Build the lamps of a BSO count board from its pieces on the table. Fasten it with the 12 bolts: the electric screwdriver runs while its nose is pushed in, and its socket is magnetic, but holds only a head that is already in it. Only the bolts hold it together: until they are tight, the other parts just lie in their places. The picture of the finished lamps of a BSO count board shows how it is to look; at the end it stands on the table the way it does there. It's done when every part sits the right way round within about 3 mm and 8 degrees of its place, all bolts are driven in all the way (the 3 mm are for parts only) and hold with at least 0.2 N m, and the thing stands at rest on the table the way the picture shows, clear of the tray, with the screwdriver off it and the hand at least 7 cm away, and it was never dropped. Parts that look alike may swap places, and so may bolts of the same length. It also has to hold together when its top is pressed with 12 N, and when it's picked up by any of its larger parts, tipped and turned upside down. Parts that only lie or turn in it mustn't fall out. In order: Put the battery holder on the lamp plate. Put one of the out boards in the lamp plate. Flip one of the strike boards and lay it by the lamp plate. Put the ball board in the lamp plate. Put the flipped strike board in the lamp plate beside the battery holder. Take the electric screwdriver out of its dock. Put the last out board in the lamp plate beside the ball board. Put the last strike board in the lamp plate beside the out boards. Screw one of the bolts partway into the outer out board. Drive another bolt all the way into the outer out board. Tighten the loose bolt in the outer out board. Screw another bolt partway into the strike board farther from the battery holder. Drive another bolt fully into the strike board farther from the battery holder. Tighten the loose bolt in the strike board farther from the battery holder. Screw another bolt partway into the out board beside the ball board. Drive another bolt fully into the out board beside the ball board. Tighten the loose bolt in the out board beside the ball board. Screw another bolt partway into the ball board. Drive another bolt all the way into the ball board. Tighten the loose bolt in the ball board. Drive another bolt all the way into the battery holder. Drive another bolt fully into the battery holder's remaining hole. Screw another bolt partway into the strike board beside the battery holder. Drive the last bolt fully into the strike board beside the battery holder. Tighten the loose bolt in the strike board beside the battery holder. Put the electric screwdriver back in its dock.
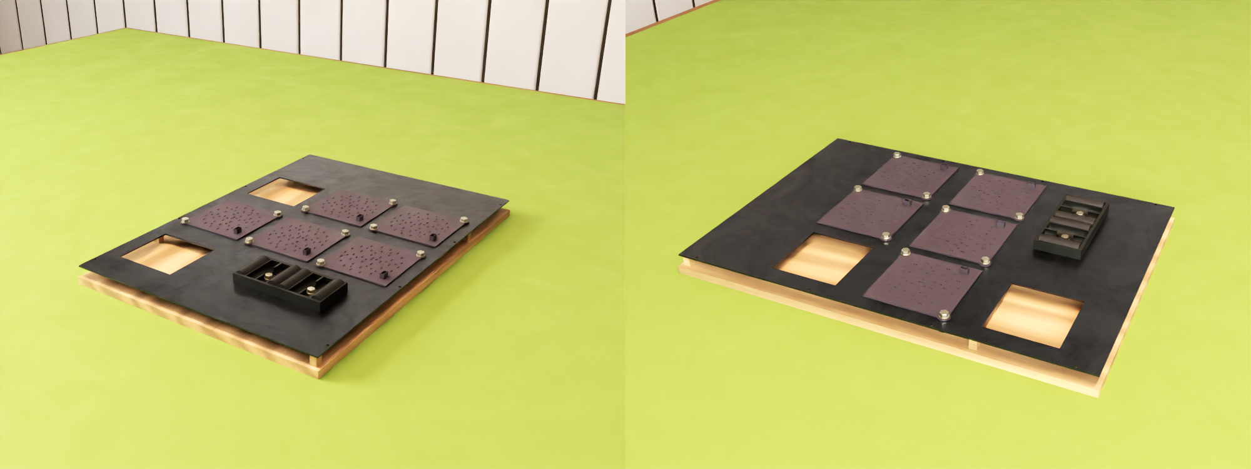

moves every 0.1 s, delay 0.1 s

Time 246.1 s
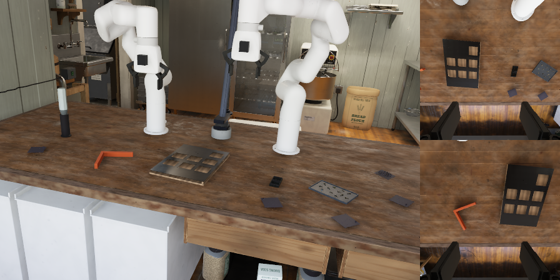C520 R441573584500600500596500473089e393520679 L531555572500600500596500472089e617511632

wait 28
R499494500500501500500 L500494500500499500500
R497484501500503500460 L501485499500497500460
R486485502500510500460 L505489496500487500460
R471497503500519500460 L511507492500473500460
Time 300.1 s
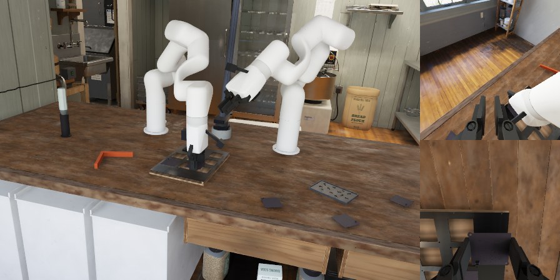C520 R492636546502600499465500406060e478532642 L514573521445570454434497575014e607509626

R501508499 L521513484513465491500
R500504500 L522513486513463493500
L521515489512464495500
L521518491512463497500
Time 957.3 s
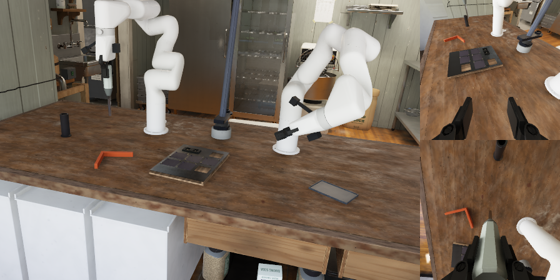C520 R387569627500600501525499597034e440519717 L567601548434554553563500578056e626520608

R460497514500526501500
R460496513500526501500e501492485
R459497514500527500500
R459498514500526500500
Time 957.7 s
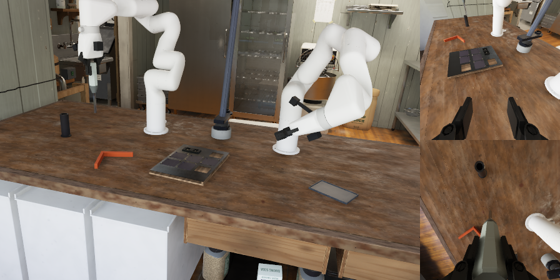C520 R369568633500600501561499579034e441515710 L567601548435554553563500578056e626520608

R459498514500526500500
R460498513500526501500
R460497513500526501500
R460497513500526501500
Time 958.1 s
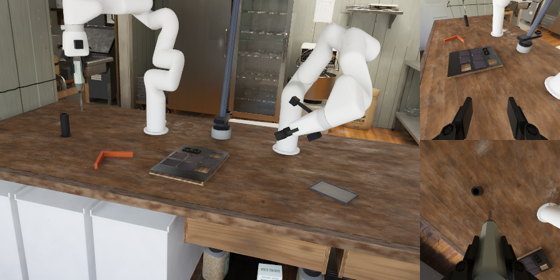C520 R351568639500600501587500549034e439511699 L567601548435554553563500578056e626520608

R461498513500526501500
R464500513500524501500
R471505510500518501500
R479509507500512501500
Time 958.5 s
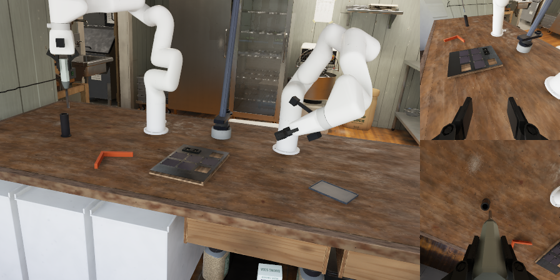C520 R336568644500600501599500516034e433508688 L567601548435554553563500578056e626520608

R490509503500507500500
R496506501
R500503500
hold
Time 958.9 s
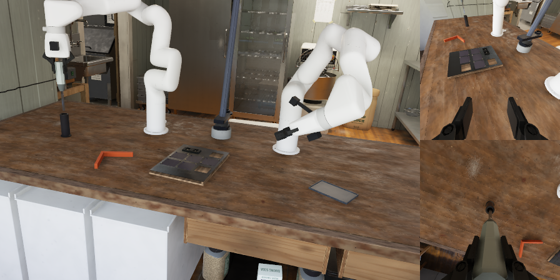C520 R333572645500600501600500510034e431508686 L567601548435554553563500578056e627520608

R500499500500500501500
R500499500
hold
hold
hold
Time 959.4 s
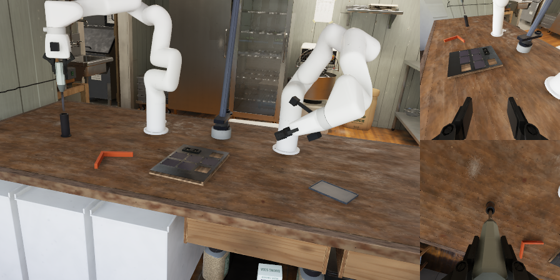C520 R333572645499600501600501510034e432508687 L567601548434554553563500578056e627520608

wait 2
R500501500
R500505500
R500509500
R499509500
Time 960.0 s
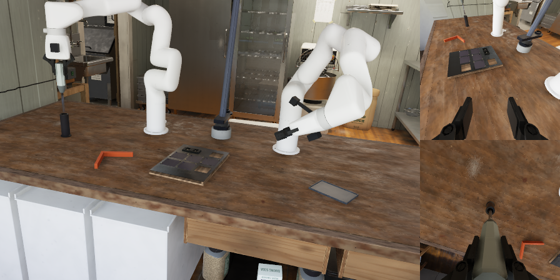C520 R333574645499600501600501510034e432508686 L567601548434554553563500578056e627520608

R500509500
R500509500
R500514501
R500521501
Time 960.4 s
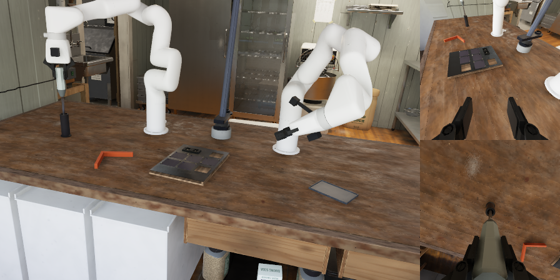C520 R333579645499600501600501510034e431508686 L567601548434554553563500578056e627520608

R500527500
R500528499
R500527500
R500524500
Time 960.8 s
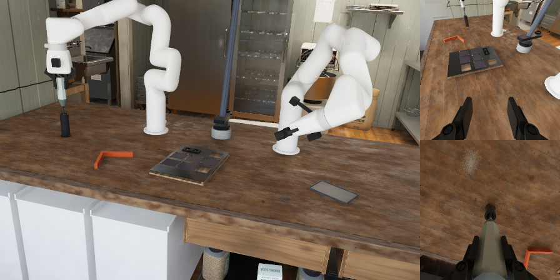C520 R333592645499600501600501510034e430508684 L567601548434554553563500578056e627520608

R500518500
R501513500
R500507500
R500506500
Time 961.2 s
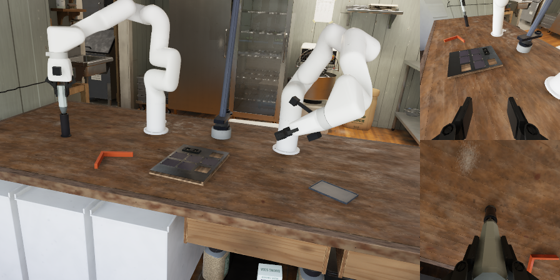C520 R333598645499600501600501510034e429508683 L567601548434554553563500578056e627520608

R500506500
R499504500
R500503500
R500501500
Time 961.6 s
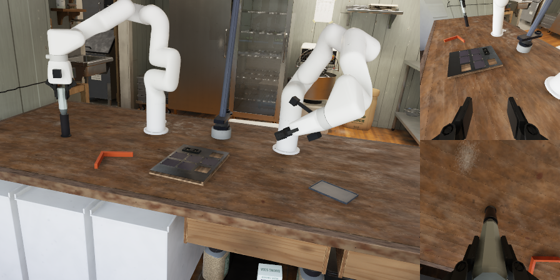C520 R333601645499600501600501510034e428508682 L567601548434554553563500578056e627520608

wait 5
R500499500500500500522
R500500500
hold
hold
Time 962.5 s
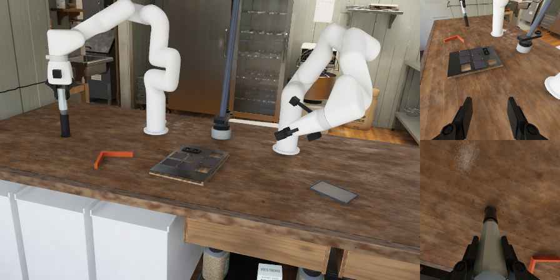C520 R332601645499600501600501510044e428508682 L567601548434554553563500578056e627520608

hold
hold
hold
hold
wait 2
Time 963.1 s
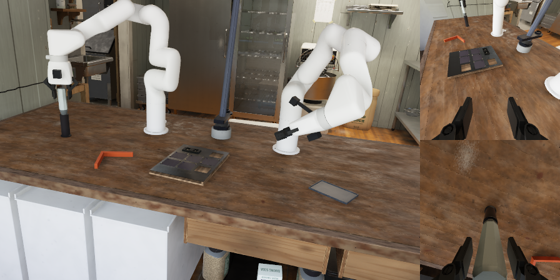C520 R333601645499600501600501510056e428508682 L567601548434554553563500578056e627520608

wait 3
R500498500
R500491500
R500483500
R500476500
R500474500
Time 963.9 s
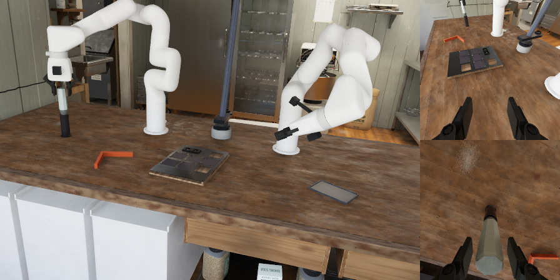C520 R333595645499600501600501510056e430508684 L567601548434554553563500578056e627520608

R499476500
R500482500
R500489500
R500493500
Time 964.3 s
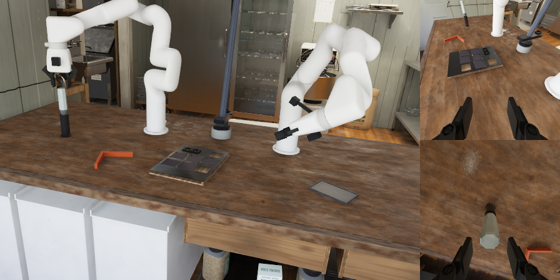C520 R333587645499600501600501510056e431508685 L567601548434554553563500578056e627520608

R500497500
hold
hold
hold
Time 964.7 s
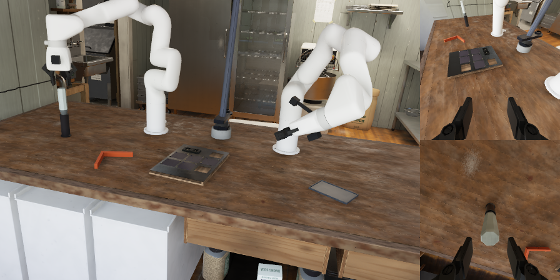C520 R333586645499600501600501510056e431508685 L567601548434554553563500578056e627520608

hold
hold
hold
hold
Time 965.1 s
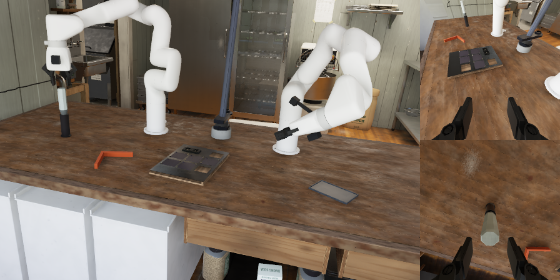C520 R333586645499600501600501510056e431508685 L567601548434554553563500578056e627520608

hold
hold
hold
hold
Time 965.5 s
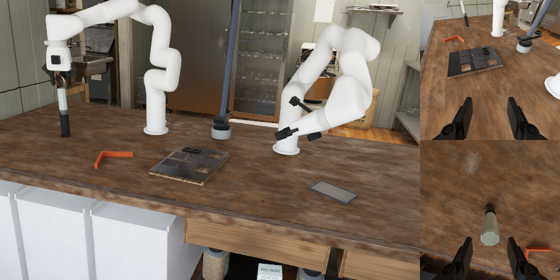C520 R333586645499600501600501510056e431508685 L567601548434554553563500578056e627520608

done
